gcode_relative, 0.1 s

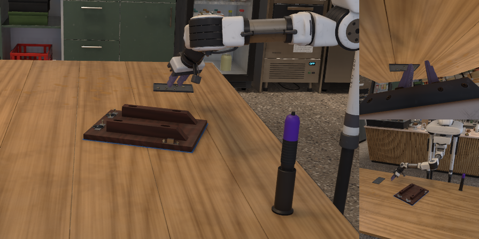R 609 -499 75, 28 -59 -76, 90 43 -1, 30. Base. Camera 886 1453 591, -14 -94 -31, -99 14 5

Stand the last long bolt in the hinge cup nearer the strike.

G91 G1 X-6.7 Y-20.4 Z-2.6 A-1.5 B-0.9 C2.8 S30.1
